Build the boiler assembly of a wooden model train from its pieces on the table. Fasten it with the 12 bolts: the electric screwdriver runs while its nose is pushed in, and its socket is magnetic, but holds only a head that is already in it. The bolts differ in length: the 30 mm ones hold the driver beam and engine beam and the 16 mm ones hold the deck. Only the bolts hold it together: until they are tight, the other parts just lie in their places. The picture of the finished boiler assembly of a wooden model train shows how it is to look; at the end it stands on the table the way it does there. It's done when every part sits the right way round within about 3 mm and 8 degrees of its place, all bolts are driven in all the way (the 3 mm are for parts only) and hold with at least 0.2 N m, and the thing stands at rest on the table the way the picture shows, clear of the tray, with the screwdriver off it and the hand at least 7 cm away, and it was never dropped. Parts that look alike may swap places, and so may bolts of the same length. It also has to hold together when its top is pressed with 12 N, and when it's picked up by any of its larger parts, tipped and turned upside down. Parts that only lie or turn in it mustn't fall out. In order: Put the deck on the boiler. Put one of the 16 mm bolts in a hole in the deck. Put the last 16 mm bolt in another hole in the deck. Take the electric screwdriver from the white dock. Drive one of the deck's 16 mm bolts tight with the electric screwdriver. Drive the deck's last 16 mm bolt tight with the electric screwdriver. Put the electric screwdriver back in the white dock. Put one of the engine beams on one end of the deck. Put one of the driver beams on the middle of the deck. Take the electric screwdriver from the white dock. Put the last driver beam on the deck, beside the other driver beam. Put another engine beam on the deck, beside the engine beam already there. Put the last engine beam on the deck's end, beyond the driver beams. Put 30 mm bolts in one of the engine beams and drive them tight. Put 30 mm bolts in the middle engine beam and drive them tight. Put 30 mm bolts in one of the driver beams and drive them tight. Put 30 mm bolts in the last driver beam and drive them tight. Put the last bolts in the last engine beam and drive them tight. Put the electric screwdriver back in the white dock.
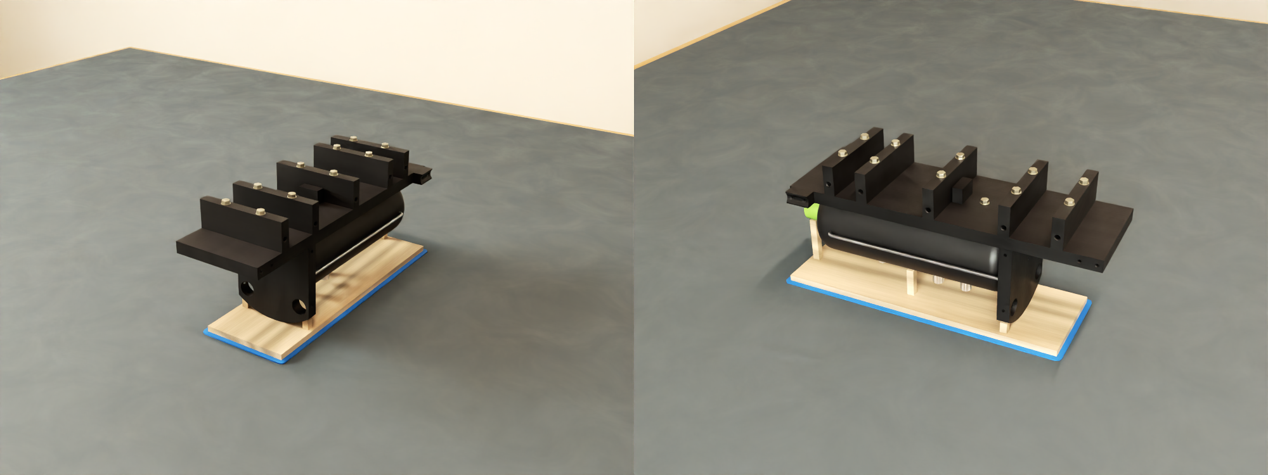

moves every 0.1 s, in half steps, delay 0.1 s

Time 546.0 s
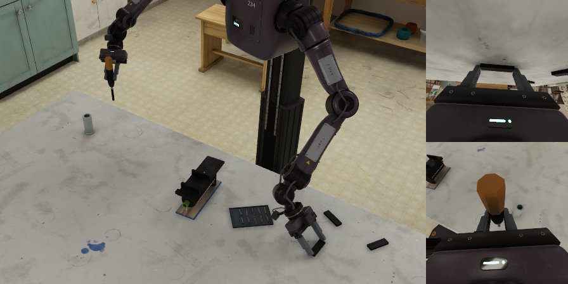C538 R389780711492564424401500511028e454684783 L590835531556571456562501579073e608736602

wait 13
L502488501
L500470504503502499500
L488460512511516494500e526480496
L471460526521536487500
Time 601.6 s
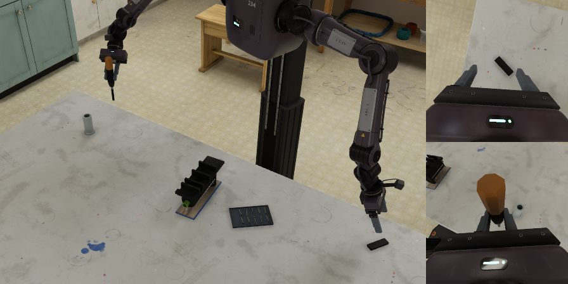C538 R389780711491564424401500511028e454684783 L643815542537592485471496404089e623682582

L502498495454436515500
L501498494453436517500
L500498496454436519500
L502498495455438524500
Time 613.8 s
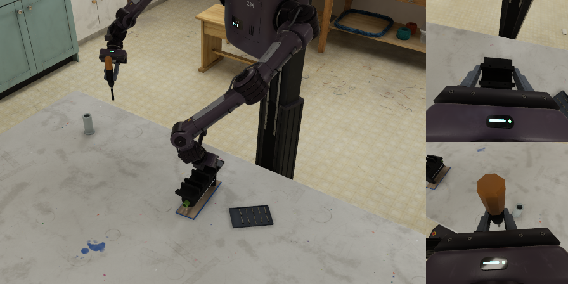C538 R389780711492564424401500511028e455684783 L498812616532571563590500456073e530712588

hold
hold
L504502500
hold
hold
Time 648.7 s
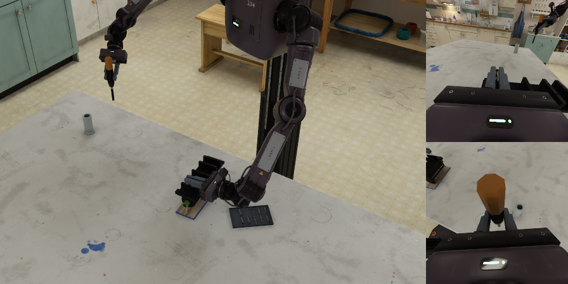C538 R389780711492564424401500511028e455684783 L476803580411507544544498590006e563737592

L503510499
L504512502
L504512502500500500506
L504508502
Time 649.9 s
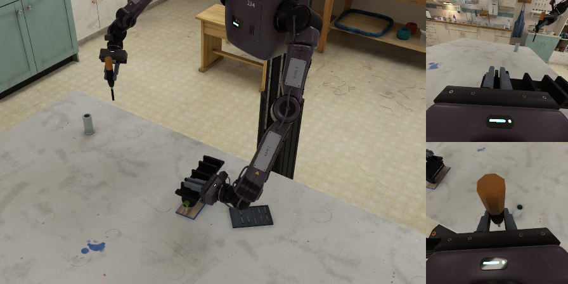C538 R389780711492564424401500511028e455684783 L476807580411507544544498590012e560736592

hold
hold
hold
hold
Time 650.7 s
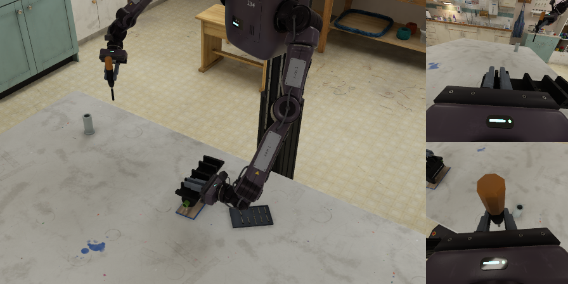C538 R389780711492564424401500511028e455684783 L476807580411507544544498590012e560736592

hold
hold
hold
hold
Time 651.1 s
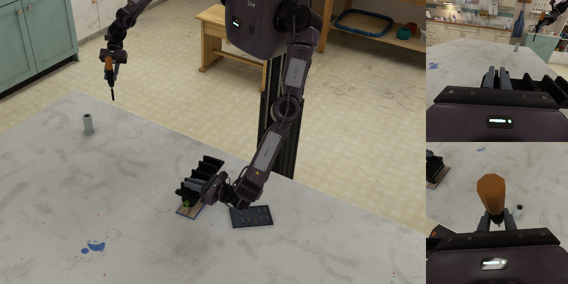C538 R389780711492564424401500511028e455684783 L476807580411507544544498590012e560736592

hold
hold
hold
hold
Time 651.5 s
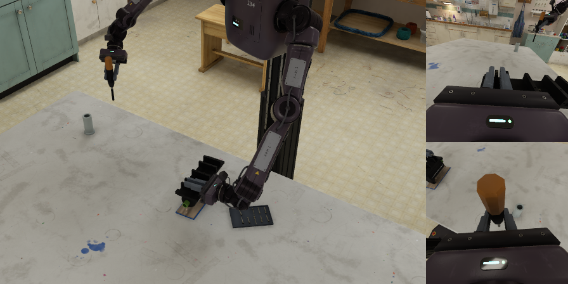C538 R389780711492564424401500511028e455684783 L476807580411507544544498590012e560736592

hold
hold
hold
hold
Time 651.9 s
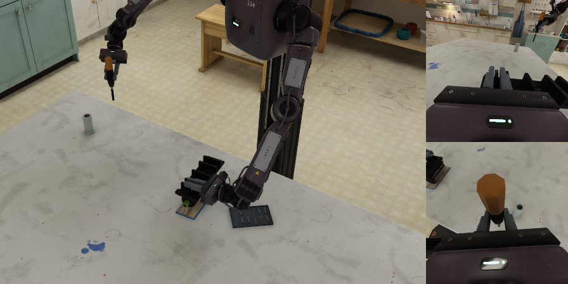C538 R389780711492564424401500511028e455684783 L476807580411507544544498590012e560736592

hold
hold
L507494499
L516484494e501494494
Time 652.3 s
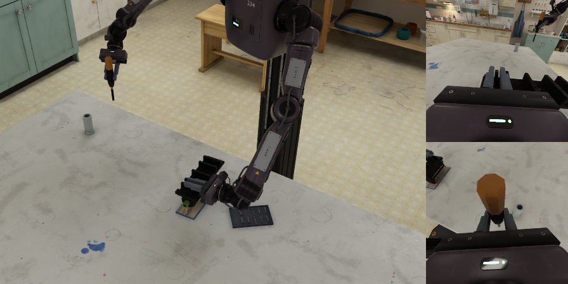C538 R389780711492564424401500511028e455684783 L476807580411507544544498590012e561736592

L525476489
L526472492496500498500
L526470496495500496500e536510503
L528468497495502498500e554522515
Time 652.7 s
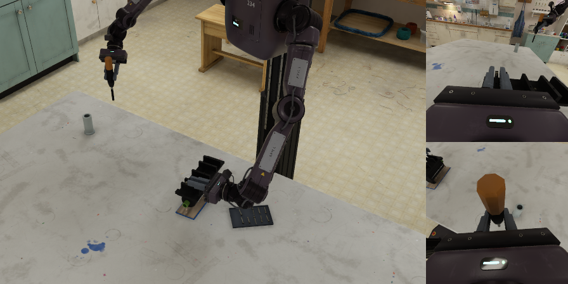C538 R389780711492564424401500511028e455684783 L480802578411509544544499590012e566737591

L535484496484504493500
L544506493472504483500
L550518491466504478500
L554526491459508473500e579502519
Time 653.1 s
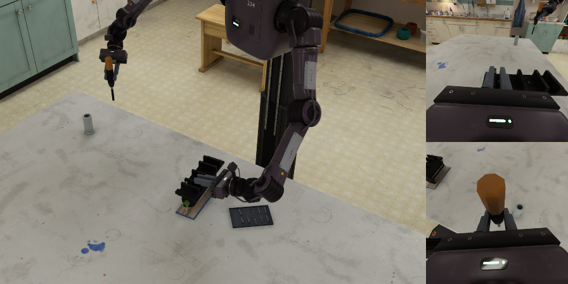C538 R389780711492564424401500511028e455684783 L488801577413524544547508588012e583743599

L561532490453510468500
L570538489450516465500
L577540488447520461500
L583540486447524457500e548474495
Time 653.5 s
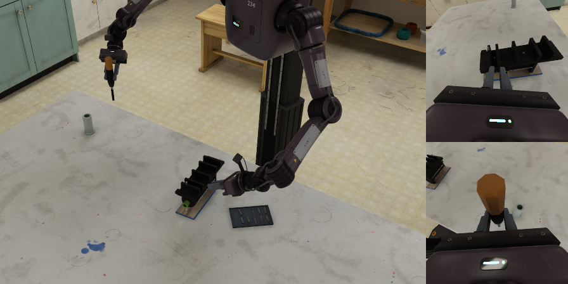C538 R389780711492564424401500511028e455684783 L502809574428559536559525576012e600740600

L584538487450528456500
L583536486454532456500
L582534488458532455500
L578528486465530456500
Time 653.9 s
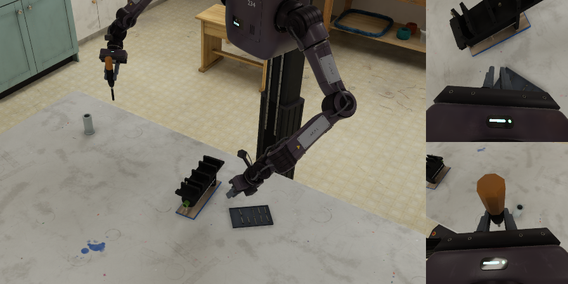C538 R389780711492564424401500511028e454684783 L520818571460589520583526550012e607733597

L576528487469530456500
L567532488474528460500
L559538491479526464500
L539536495488516477500
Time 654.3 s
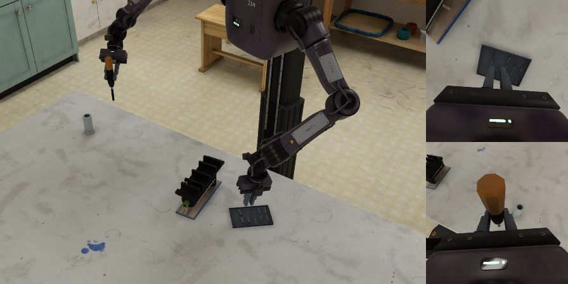C538 R389780711492564424401500511028e454684783 L535825569493600504596506526012e605731593

L516532498495506491500
L506520501
hold
hold
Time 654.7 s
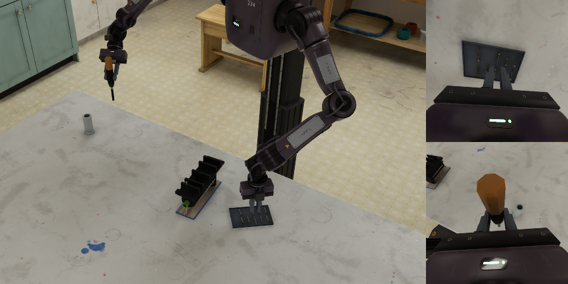C538 R389780711492564424401500511028e454684783 L538830568500600500598500521012e604732594

hold
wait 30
L501502503
L500506515500504500500
L498512530500506500500
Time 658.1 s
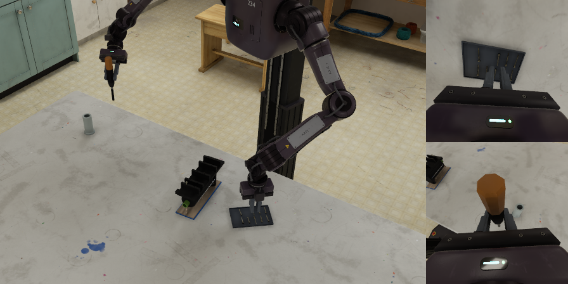C538 R389780711492564424401500511028e454684783 L538831570500600500598500520012e604733594

L498514534500506500500
L497514531500506500500
L499514517
L503514508500502500500
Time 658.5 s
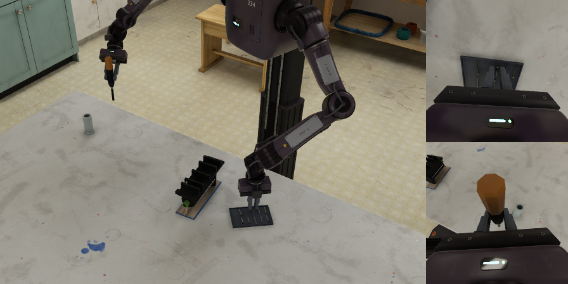C538 R389780711492564424401500511028e454684783 L537834576500600500599500516012e604734596

L504514502
L502512501
hold
hold
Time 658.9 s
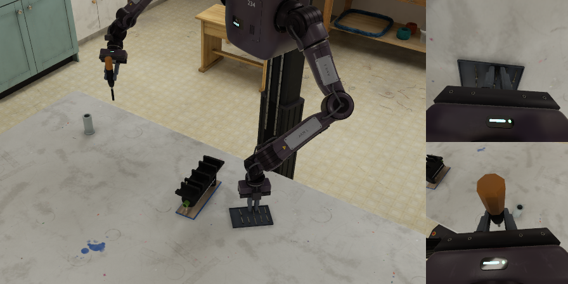C538 R389780711492564424401500511028e454684783 L537837576500600500599500516012e603735597

L503500499499500502495
hold
hold
hold
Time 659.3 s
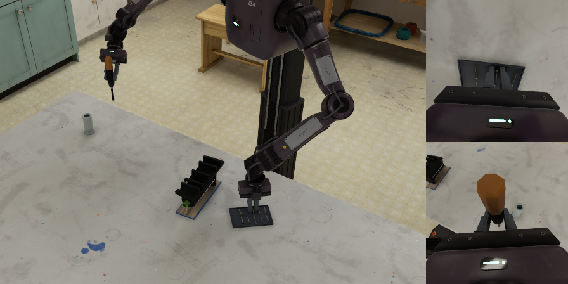C538 R389780711492564424401500511028e454684783 L537837576500600499599500516006e604735597

L502498501502500501497
hold
L503500499500500500500
hold
hold
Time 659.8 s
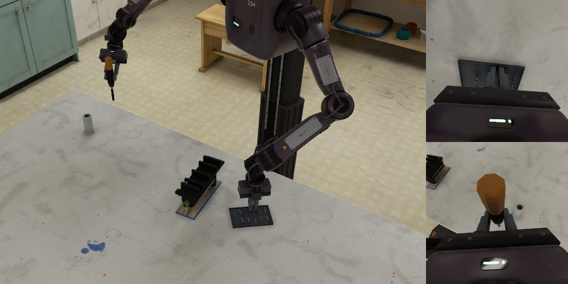C538 R389780711492564424401500511028e454684783 L537837576500600500599500516006e604735597

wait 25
L502498501
L502482501
L500466500501498503500
L478456501509488515500
L455454504519478532500
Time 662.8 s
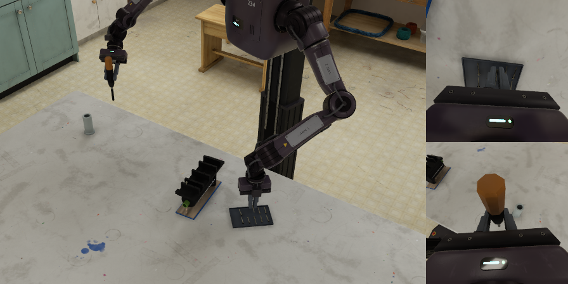C538 R389780711492564424401500511028e454684783 L535830576495600502598504520006e606733596

L440454502525472542500
L432456501533468545500
L425454502539466546500
L423450501543466547500
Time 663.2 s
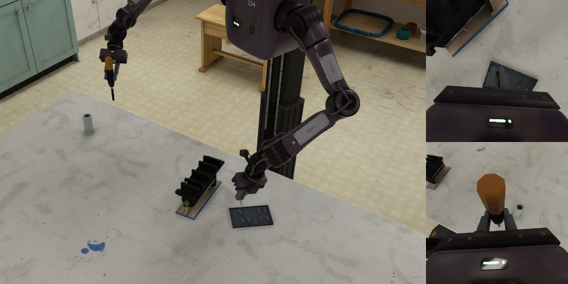C538 R389780711491564424401500511028e454684783 L519820577461590520585527546006e607735599

L420448502549466548500e473524512
L420446502553468548500
L421442500554472546500
L426442500556478542500
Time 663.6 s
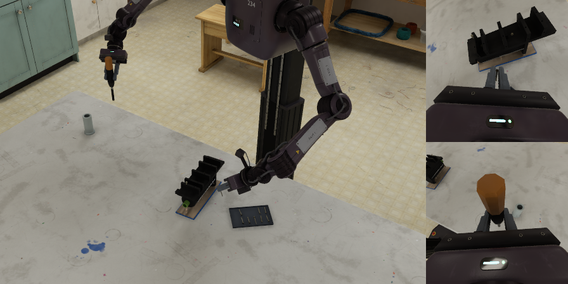C538 R389780711491564424401500511028e454684783 L501809577427558536560528575006e599741602

L430444500557484540500
L435448498554486537500
L448464499544492530500
L462482503535496524500e414478458
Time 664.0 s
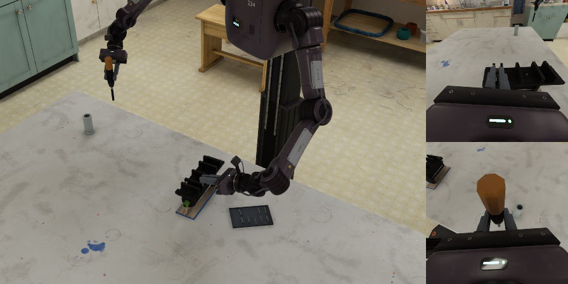C538 R389780711491564424401500511028e454684783 L487798577412520544546509588006e582742598

L471494500529496517500e412466452
L486510496516498509500e427466461
L500520496
L507514499
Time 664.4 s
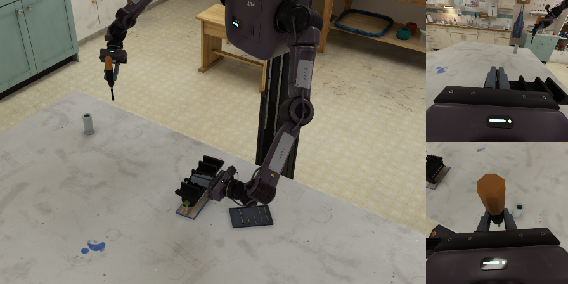C538 R389780711492564424401500511028e455684783 L482800577411507544545501589006e567736590

hold
hold
hold
hold
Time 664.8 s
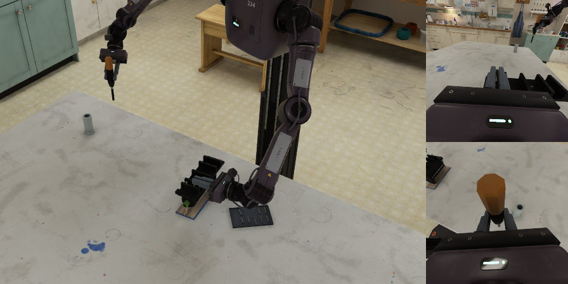C538 R389780711492564424401500511028e455684783 L483801577411507544545501590006e567736590

hold
hold
L504498502
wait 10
L504498502
L504500502
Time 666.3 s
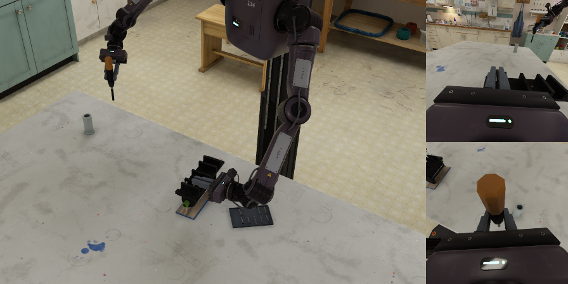C538 R389780711492564424401500511028e455684783 L483801577411507544545501589006e567736590

L504502502
hold
L504500502
L504502502
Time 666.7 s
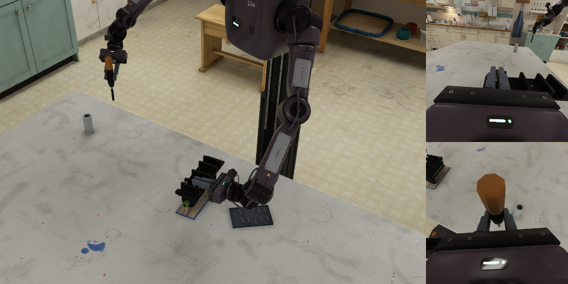C538 R389780711492564424401500511028e455684783 L483802577411507544545501589006e566736589

L504502502
L502502501
L502502501
L504502502
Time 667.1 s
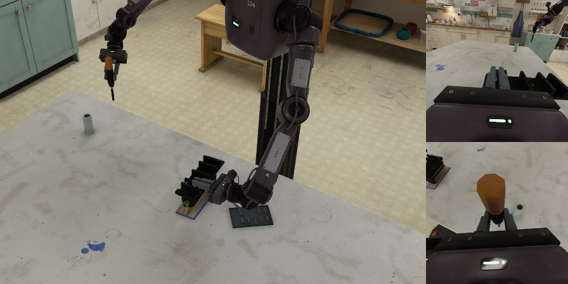C538 R389780711492564424401500511028e455684783 L483803577411507545545501589006e566735589

hold
hold
hold
hold
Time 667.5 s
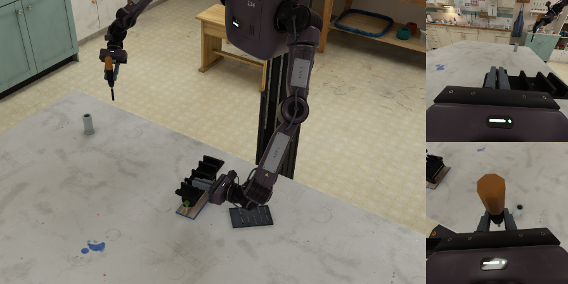C538 R389780711492564424401500511028e455684783 L483803577411507544545501589006e566735589

hold
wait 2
L504500502
L504504502
L504508502
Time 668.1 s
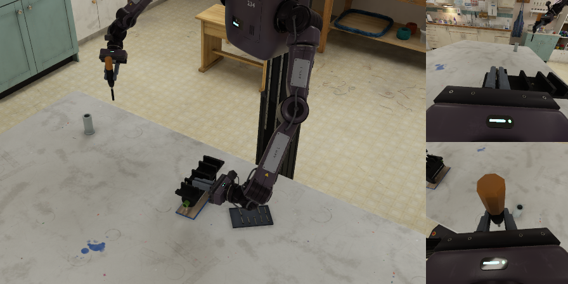C538 R389780711492564424401500511028e455684783 L483804577411507545545501589006e565735590

L503508499
L503508499
L502508501499500502506
L504506502
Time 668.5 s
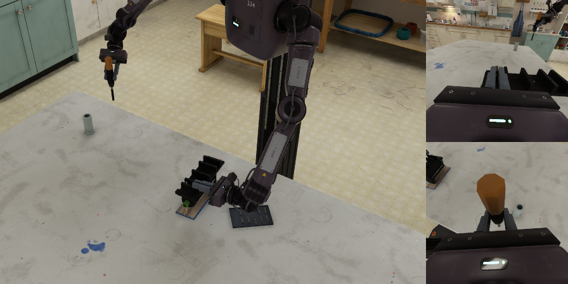C538 R389780711492564424401500511028e455684783 L483806577411506545545502589006e563735590

hold
hold
hold
hold
